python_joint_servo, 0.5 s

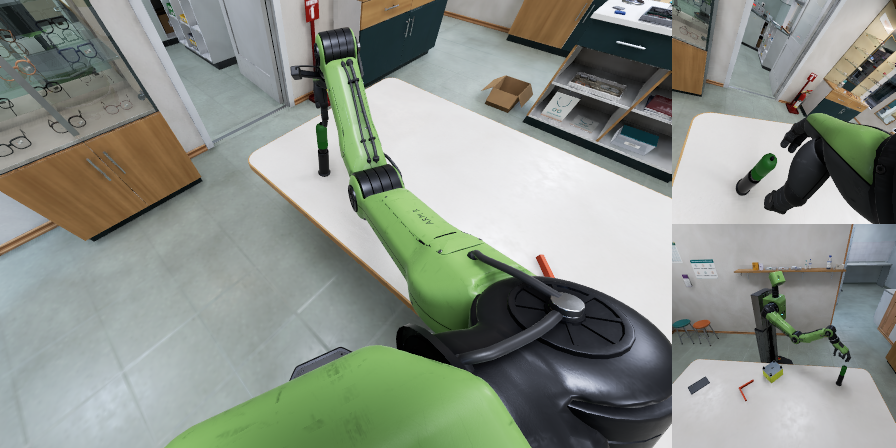R joints 59 7 68 -88 8, 732 -235 1039, 4 1 -100, 98 -22 3, 70, tips 15 4 125, 23 89 125, 7 89 125, -10 40 66. Torso joints 691. Base. Head -22 56. Camera 119 -27 1434, 52 -21 -83, -38 -93 0
arm.servo_j([1.025, 0.128, 1.188, -1.539, 0.138])
arm.gripper.move(0.070)
arm.move_thumb(0.015, 0.004, 0.125)
arm.move_index(0.023, 0.089, 0.125)
arm.move_middle(0.007, 0.089, 0.125)
arm.move_ring(-0.010, 0.040, 0.066)
torso.move(0.691)
base.move(0.000, 0.000, 0.000)
head.move(-0.385, 0.977)

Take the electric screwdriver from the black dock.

arm.servo_j([1.003, 0.167, 1.240, -1.569, 0.156])
arm.move_thumb(0.015, 0.004, 0.124)
arm.move_ring(-0.010, 0.040, 0.067)
base.move(0.034, 0.001, 0.027)
head.move(-0.385, 0.975)
